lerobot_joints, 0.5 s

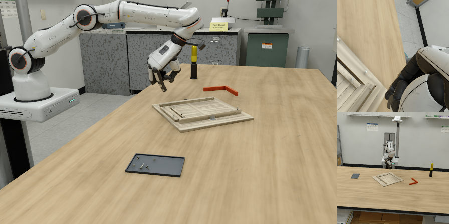R joints -8 55 43 -66 151 75, 674 83 853, -9 33 -94, -73 -67 -17, 0, tips 30 63 114, 24 68 177, 9 62 105, -14 57 94, -31 56 84. Torso joints 380. Base. Camera 1032 -1024 1167, -28 90 -34, 96 29 -1
{"j1.pos": -8.0, "j2.pos": 54.7, "j3.pos": 42.8, "j4.pos": -66.3, "j5.pos": 150.5, "j6.pos": 75.5, "grip.pos": 0, "thumb_x.pos": 30.1, "thumb_y.pos": 63.0, "thumb_z.pos": 113.8, "index_x.pos": 24.5, "index_y.pos": 68.0, "index_z.pos": 176.7, "middle_x.pos": 8.6, "middle_y.pos": 61.6, "middle_z.pos": 105.2, "ring_x.pos": -14.0, "ring_y.pos": 57.4, "ring_z.pos": 93.8, "little_x.pos": -31.3, "little_y.pos": 55.6, "little_z.pos": 84.5, "t1.pos": 380.0, "forward.pos": 0.0, "left.pos": 0.0, "turn_left.pos": 0.0}

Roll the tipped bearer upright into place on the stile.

{"j1.pos": -14.6, "j2.pos": 54.9, "j3.pos": 43.8, "j4.pos": -74.5, "j5.pos": 139.9, "j6.pos": 73.9, "grip.pos": 0, "thumb_x.pos": 30.2, "thumb_y.pos": 63.1, "thumb_z.pos": 113.7, "index_x.pos": 24.5, "index_y.pos": 67.9, "index_z.pos": 176.7, "middle_x.pos": 8.3, "middle_y.pos": 62.2, "middle_z.pos": 105.7, "ring_x.pos": -14.1, "ring_y.pos": 57.5, "ring_z.pos": 93.0, "little_x.pos": -31.3, "little_y.pos": 55.5, "little_z.pos": 84.5, "t1.pos": 380.0, "forward.pos": 0.0, "left.pos": -0.1, "turn_left.pos": 0.0}
